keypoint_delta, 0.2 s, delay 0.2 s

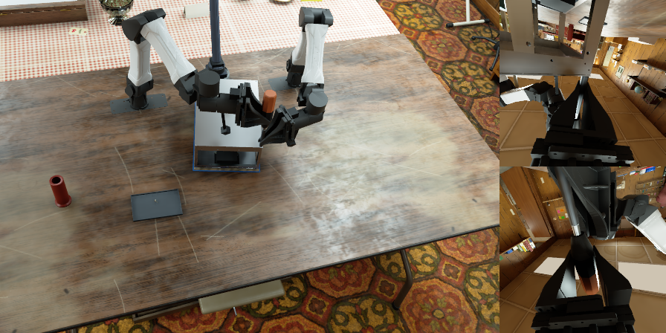R 144 1066 1044, 100 1 -2, 2 2 100, 36. L 146 1169 1044, -90 10 -42, 42 0 -91, 10. Camera 2071, 7 78 63, 100 -9 0

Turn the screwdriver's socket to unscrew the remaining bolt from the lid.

R500500500500500510500500490 L498500503500500504508500485
